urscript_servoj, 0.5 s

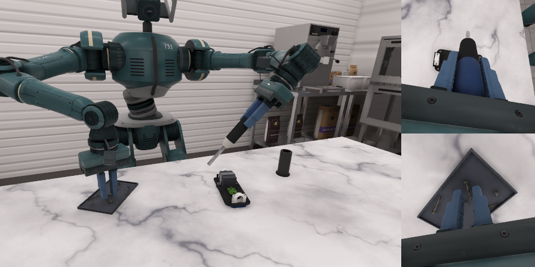R joints 75 43 -93 94 -102 78 33, 477 -209 32, 0 0 -100, 32 -95 0, 14. L joints 92 32 -91 56 -51 88 -83, 560 151 222, -22 -58 -79, -95 31 3, 31. Torso joints 356. Base. Camera 1051 -213 373, -86 40 -31, 41 91 4
servoj([1.3162, 0.7572, -1.6291, 1.6339, -1.7731, 1.3537, 0.5824]) # right
rq_move(222) # right
servoj([1.6040, 0.5599, -1.5836, 0.9856, -0.8886, 1.5423, -1.4513]) # left
rq_move(184) # left
set_torso([0.356])
set_base([0.000, 0.000, 0.0000])

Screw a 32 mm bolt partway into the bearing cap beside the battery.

servoj([1.2925, 0.7501, -1.6373, 1.6158, -1.7911, 1.3287, 0.5774]) # right
servoj([1.6045, 0.5609, -1.5823, 0.9858, -0.8864, 1.5435, -1.4514]) # left
rq_move(254) # left
